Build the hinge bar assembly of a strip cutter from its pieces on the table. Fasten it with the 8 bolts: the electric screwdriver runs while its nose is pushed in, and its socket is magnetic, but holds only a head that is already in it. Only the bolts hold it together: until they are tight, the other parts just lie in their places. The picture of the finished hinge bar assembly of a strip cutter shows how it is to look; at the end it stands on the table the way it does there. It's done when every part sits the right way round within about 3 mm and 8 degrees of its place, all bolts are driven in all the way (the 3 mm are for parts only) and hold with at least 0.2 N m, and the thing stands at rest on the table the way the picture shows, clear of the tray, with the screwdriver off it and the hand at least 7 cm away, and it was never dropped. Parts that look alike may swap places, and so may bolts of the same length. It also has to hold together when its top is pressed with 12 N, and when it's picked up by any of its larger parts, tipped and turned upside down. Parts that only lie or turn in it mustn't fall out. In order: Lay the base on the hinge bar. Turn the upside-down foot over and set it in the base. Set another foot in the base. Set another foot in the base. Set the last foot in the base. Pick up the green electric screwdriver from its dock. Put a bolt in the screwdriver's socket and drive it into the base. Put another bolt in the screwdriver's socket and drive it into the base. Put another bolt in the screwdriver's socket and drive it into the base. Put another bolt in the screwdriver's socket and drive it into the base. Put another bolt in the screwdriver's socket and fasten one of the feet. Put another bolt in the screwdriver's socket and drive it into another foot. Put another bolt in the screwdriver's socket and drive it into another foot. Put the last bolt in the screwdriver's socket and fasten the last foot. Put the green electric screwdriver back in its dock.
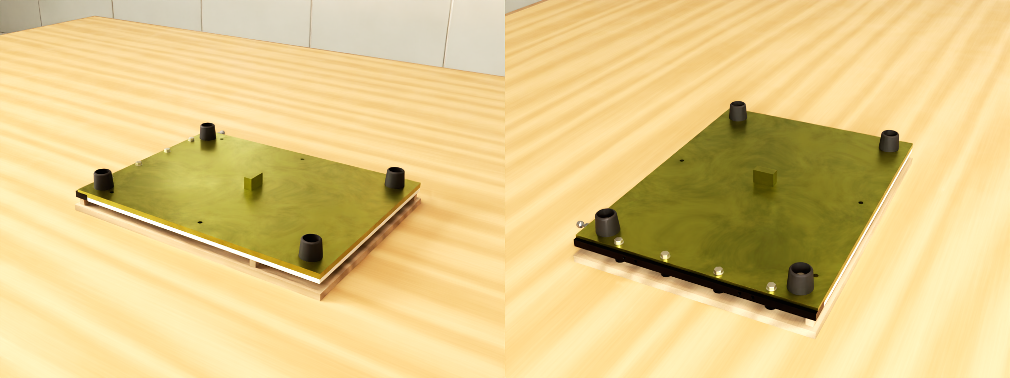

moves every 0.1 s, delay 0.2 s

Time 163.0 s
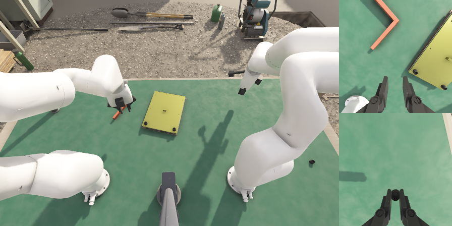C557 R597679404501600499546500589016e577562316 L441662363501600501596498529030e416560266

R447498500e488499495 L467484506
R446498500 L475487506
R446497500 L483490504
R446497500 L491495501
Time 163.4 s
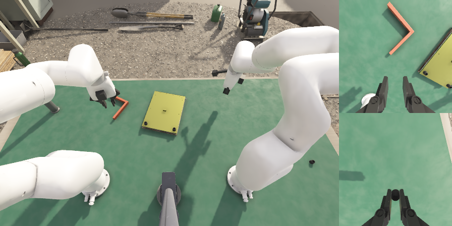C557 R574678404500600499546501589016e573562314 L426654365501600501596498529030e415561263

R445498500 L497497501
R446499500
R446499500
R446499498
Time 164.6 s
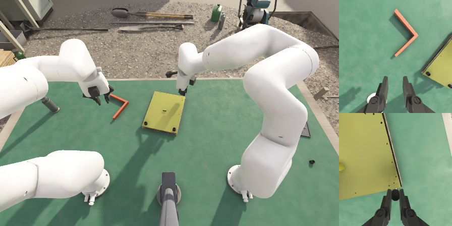C557 R518682403500600499546501589016e555568320 L422652366501600501596499529030e416561263

hold
R500500500
hold
hold
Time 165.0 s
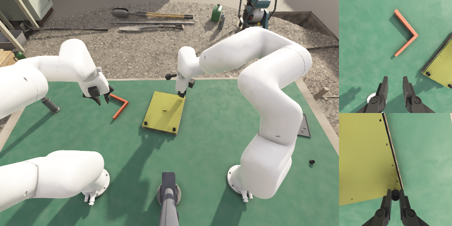C557 R518684403500600500546500589016e555569320 L422652366501600501596499529030e416561263

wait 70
R500501500
R499502500
R499504500
R499504500
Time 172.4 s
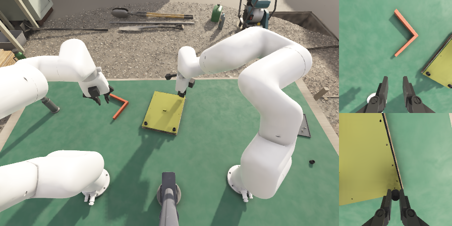C557 R518684403500600500546500589016e555569320 L422652366501600501596499529030e416561263

R500505499
R500506499
R500506499
R499504499
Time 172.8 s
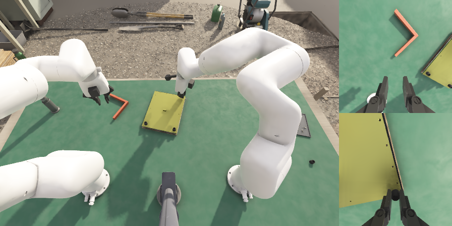C557 R518686403500600500546500589016e554570321 L422652366501600501596499529030e416561263

R500503500
R500502500
hold
hold
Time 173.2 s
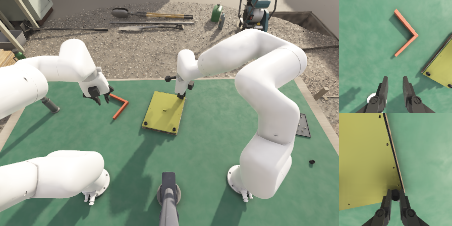C557 R517688403500600500546500589016e554570322 L422652366501600501596499529030e416561263

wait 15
R500500500500500500514
hold
hold
hold
hold
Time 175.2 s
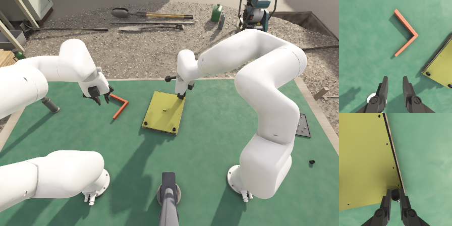C557 R517688403500600500546500589026e554570322 L422652366501600501596499529030e416561263

hold
hold
R500498500
R501494499
R502487499
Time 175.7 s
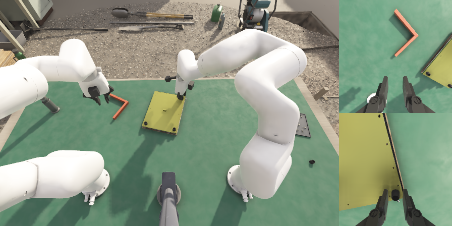C557 R517688403500600499546500589030e554570321 L422652366501600501596499529030e416561263

R503482499
R508477495
R516477490
R527484484
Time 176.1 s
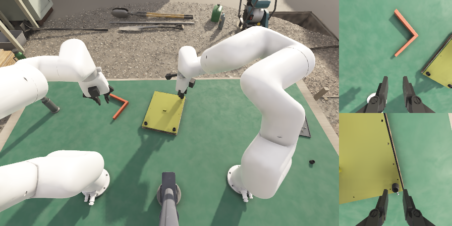C557 R519680402500600500546500589030e557567318 L422652366501600501596499529030e416561263

R536492478
R543498474
R543500474
R544501471
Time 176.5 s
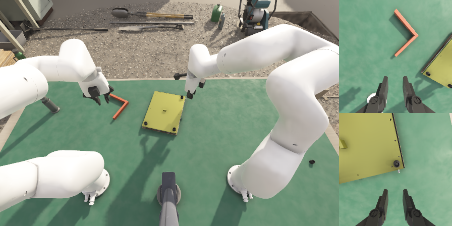C557 R534676393500600500546500589030e568561309 L422652366501600501596499529030e416561263

R544499472
R541499472
R544499472
R544499472
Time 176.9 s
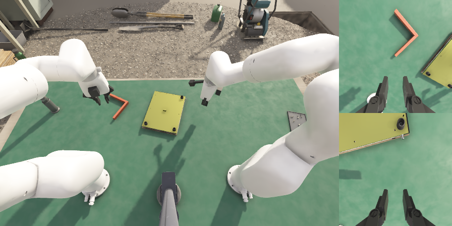C557 R553676381500600500546500589030e581557296 L422652366501600501596499529030e416561263

R547500471
R546500472
R548500473e523509462
R546499473
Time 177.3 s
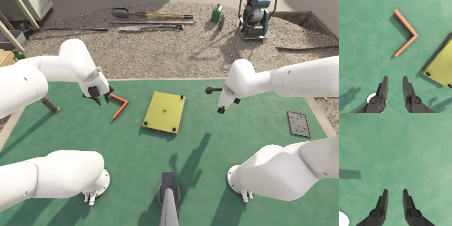C557 R573676368499600500546500589030e593559281 L422652366501600501596499529030e416561263

R544500472
R544500472
R545501472
R546499474
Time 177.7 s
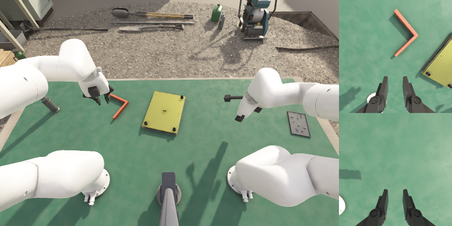C557 R592676356499600500546500589030e599564263 L422652366501600501596499529030e416561263

R548497472
R546496472
R545497470
R544499472
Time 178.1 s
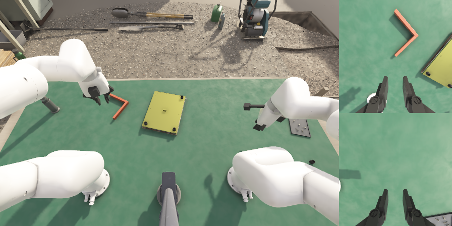C557 R612675344499600500546500589030e594571248 L422652366501600501596499529030e416561263

R544500475
R547499475
R548499475
R548499474e500498503
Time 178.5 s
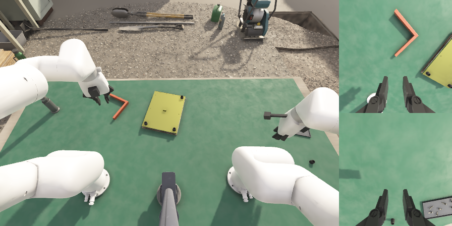C557 R631675332499600500546500589030e588573243 L422652366501600501596499529030e416561263

R547499473
R547499472
R545500472
R541503476
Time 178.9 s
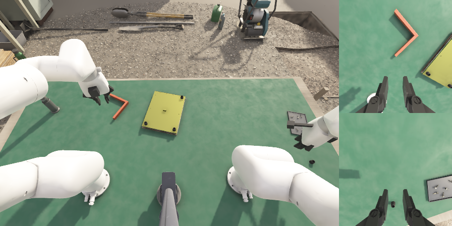C557 R651675321499600500546501589030e589572245 L422652366501600501596499529030e416561263

R537506480
R528508485
R521509489
R510510494e509500503
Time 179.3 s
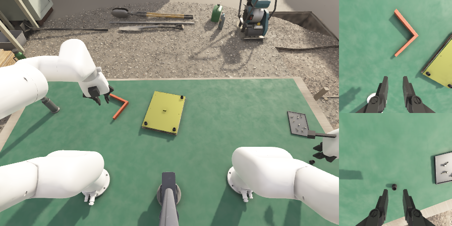C557 R667677311499600500546501589030e595570249 L422652366501600501596499529030e416561263

R503508498
R500505500
hold
hold
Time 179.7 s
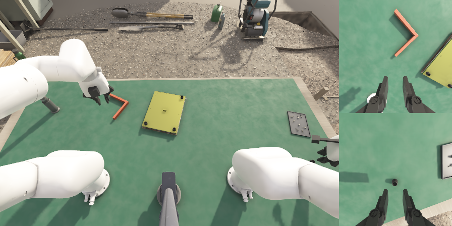C557 R670680310500600499546501589030e597570250 L422652366501600501596499529030e416561263

hold
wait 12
R500501500
R499503500
R499507500
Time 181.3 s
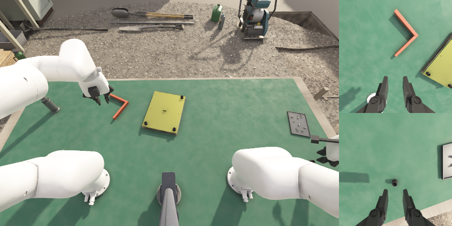C557 R670681310500600500546501589030e597570250 L422652366501600501596499529030e416561263

R501513500
R502518499
R502520498
R500519498
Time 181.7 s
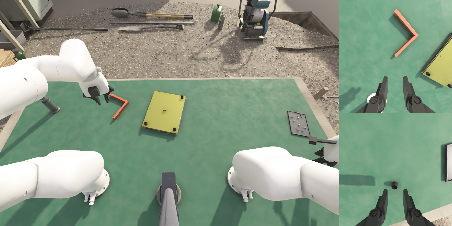C557 R670686310499600499546501589030e601570252 L422652366501600501596499529030e416561263

R500516499
R500511500
R501507500
R500504499
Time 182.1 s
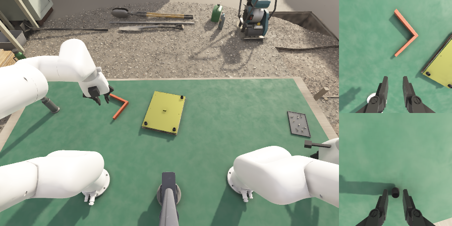C557 R670693309500600499546501589030e606571254 L422652366501600501596499529030e416561263

hold
hold
R500500501500500500470
hold
R500500500
